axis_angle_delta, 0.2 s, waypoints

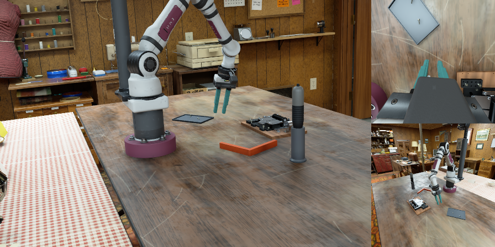R 325 174 60, -14 22 -97, 97 -15 -18, 22. Camera -315 -1402 450, 29 92 -25, 95 -32 -7

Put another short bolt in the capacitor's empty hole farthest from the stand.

position: -3.0 8.2 -1.2; rotation: -0.69 -0.39 0.61 12.7
